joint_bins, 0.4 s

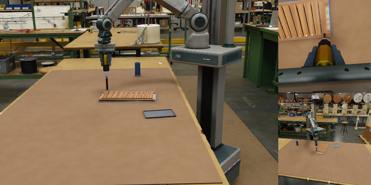R joints 47 52 27 86 -28 49 -46, 568 -295 185, 0 0 -100, 58 -81 0, 33. Torso joints 611. Base. Camera 1824 1027 547, -73 -62 -28, -65 76 -2

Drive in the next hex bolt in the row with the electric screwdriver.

126 112 128 159 129 113 139 54 128 128 128 128
